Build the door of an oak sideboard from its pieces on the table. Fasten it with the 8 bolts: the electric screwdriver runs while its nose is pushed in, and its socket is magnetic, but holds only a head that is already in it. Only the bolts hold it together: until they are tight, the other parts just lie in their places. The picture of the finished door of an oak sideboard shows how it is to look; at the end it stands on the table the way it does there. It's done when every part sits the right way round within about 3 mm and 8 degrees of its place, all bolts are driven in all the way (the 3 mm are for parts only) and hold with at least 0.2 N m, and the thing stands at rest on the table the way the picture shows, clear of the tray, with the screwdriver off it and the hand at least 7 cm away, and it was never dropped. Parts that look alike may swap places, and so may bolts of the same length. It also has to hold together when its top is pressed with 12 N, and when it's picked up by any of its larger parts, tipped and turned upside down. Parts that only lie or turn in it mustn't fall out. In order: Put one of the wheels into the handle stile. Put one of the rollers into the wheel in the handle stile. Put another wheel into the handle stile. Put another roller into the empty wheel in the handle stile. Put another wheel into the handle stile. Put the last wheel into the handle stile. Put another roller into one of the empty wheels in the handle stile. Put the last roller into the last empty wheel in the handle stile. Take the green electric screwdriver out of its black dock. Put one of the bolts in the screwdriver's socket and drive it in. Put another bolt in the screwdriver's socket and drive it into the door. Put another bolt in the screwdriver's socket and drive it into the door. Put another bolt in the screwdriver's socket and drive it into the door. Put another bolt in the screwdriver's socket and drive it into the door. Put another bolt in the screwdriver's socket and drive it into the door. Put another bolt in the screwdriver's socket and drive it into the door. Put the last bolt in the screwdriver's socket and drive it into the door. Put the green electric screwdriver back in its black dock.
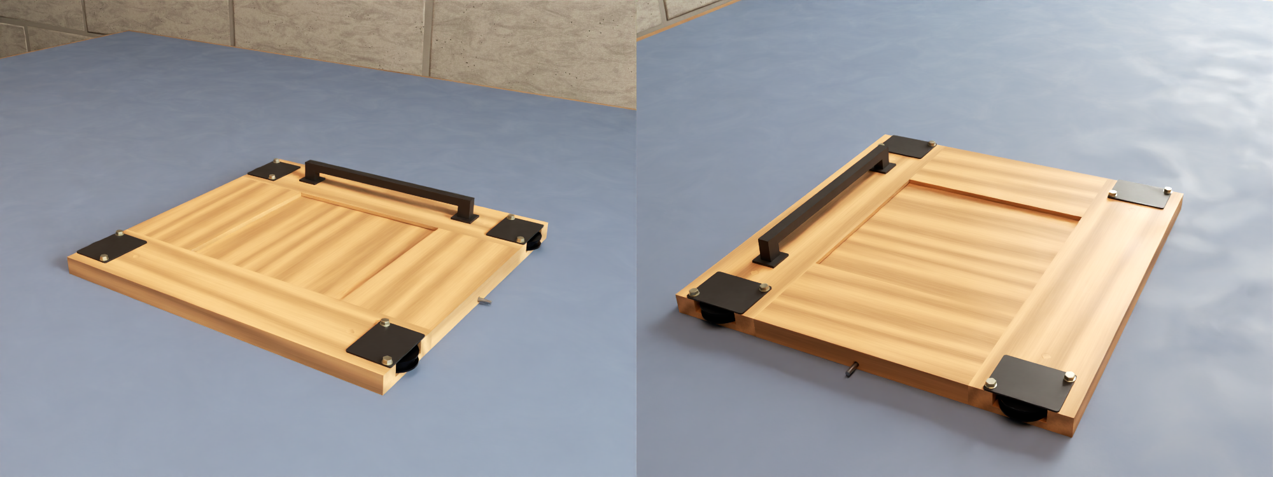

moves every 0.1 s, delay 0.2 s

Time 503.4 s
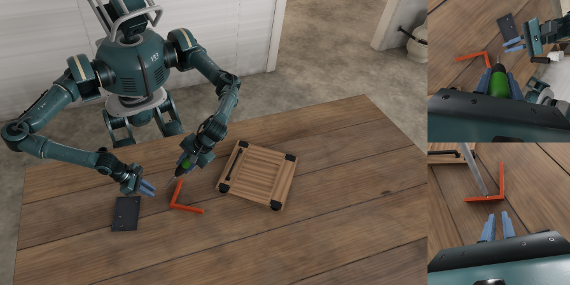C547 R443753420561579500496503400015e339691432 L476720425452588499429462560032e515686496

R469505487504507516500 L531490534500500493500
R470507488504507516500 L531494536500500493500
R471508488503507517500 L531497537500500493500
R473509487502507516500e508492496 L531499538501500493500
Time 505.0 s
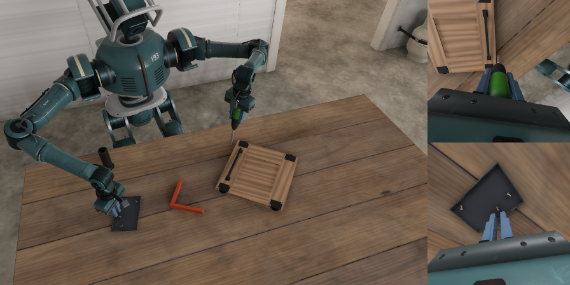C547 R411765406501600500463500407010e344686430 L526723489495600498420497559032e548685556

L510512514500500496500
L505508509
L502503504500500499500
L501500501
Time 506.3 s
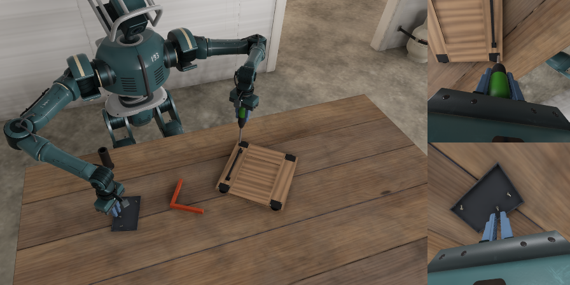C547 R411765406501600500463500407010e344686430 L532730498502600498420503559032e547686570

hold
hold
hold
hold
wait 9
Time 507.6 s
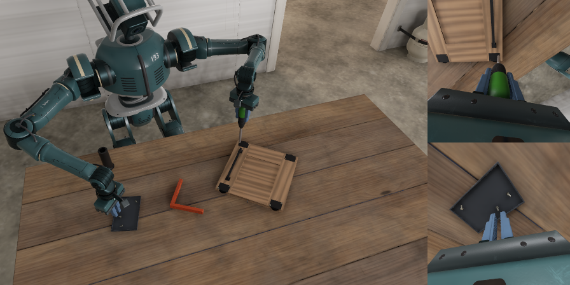C547 R411765406501600500463500407010e344686430 L532730498502600498420503559032e547686570

hold
hold
hold
hold
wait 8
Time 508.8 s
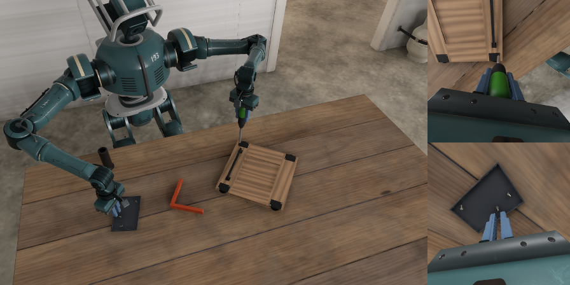C547 R411765406501600500463500407010e344686430 L532730498502600498420503559032e547686570

hold
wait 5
R500500500500500500505
R501502499500499500500 L499500499
R502505499500497500500 L499501498
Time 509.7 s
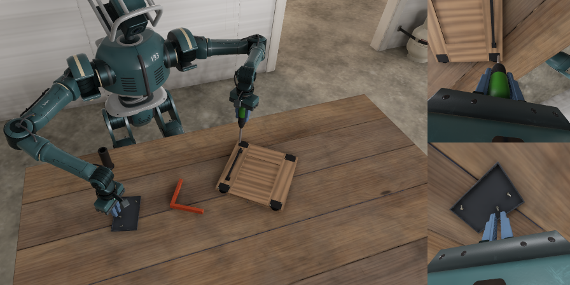C547 R411765406501600500463500407010e344686430 L532730498502600498420503559032e547686570

R502507499500496500497 L498502498
R503509500500496500500 L498503498
R502509500500497500500 L498503498
R501507500500498500500 L498502499
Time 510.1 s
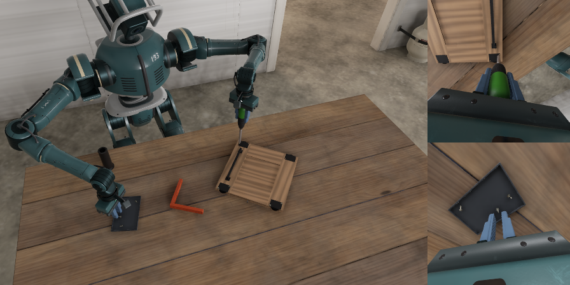C547 R412767405501600500467500406012e346687429 L532731497502600498420503559032e548687569

R500504500 L498502500
R500502500 L499502500
L500502500
L500501499
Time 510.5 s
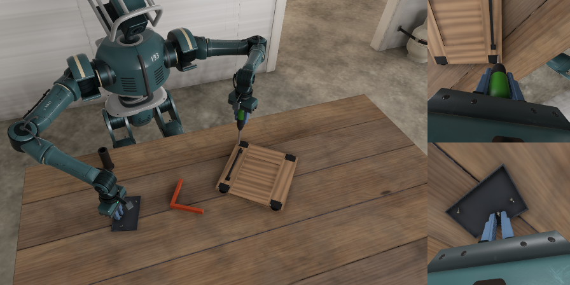C547 R412770405501600500470501405012e347688429 L531732497502600498420503559032e548687568

L500501500
R500500500 L500500500
hold
R500500500500500500495
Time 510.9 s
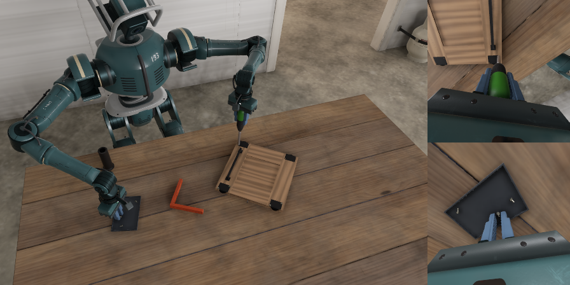C547 R412770405501600500470501405012e347688429 L531734496502600498420503559032e548687568

hold
L500500500
hold
hold
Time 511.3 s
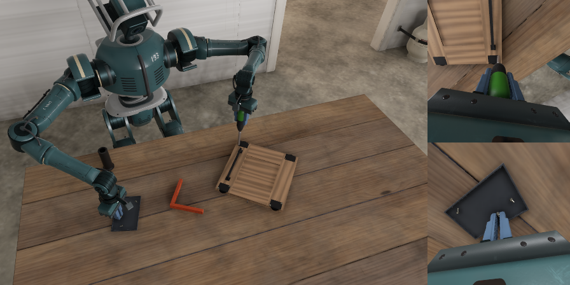C547 R412770405501600500470500405007e347688429 L531734496502600498420503559032e548687568

R501500500
R502500500
R502501500
hold
R501501501
R501501501500500500505
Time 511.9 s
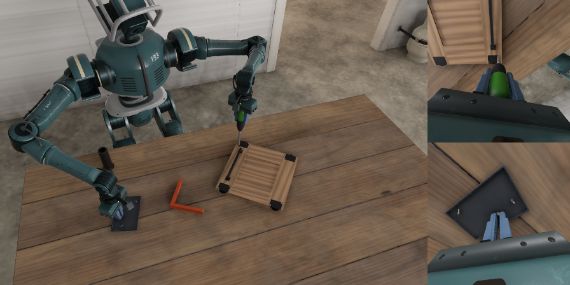C547 R413770405501600500470500405007e347688429 L531734496502600498420503559032e548687568

R500501500
hold
hold
hold
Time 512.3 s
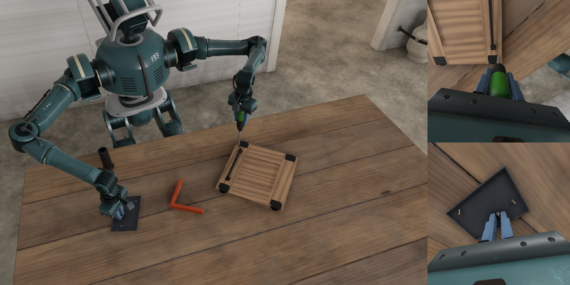C547 R413770406501600500470500405012e347689429 L531734496502600498420503559032e548687568

R499500500
R498500500
R497500501
R497499502
R498499501
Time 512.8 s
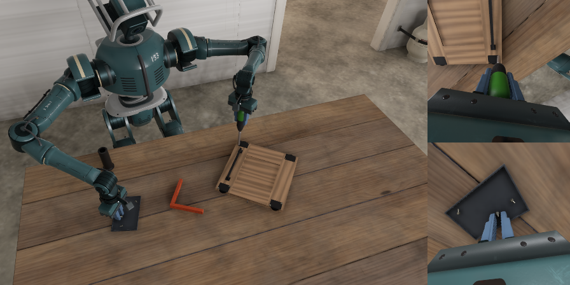C547 R412770406501600500470500405012e347689429 L531734496502600498420503559032e548687568

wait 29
L500500500
R500501500 L500502500
R499501501 L500505501
R500501501 L500507501
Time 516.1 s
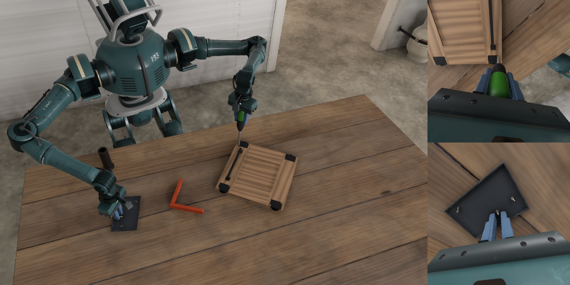C547 R412770406501600500470500405012e346688429 L531734496502600498420503559032e548687568

L501507501
R501501500 L501507500
R500501500 L500507500
hold
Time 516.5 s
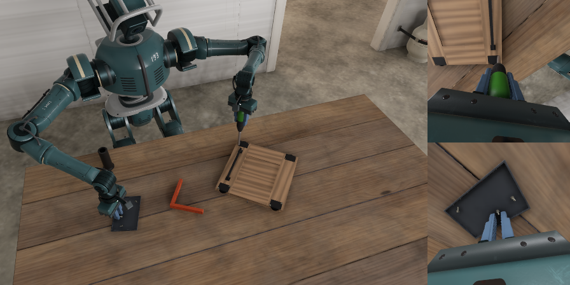C547 R412770406501600500470500405012e346689429 L531735497502600497420503559032e548688569

R500501500500500501488
hold
L500506499
hold
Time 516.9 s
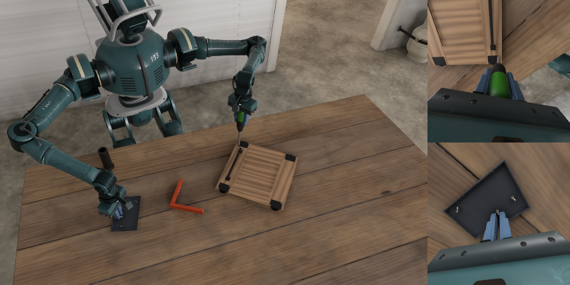C547 R411771406500600500470500405003e346689429 L531735497502600498420503559032e548688569

L500506500
L501500500500500500500
hold
hold
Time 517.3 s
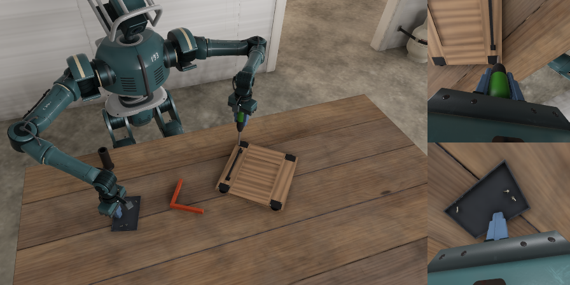C547 R411771406500600500470500405000e347689429 L531735496502600498420503559032e548688568

hold
L500502500
hold
L500503500
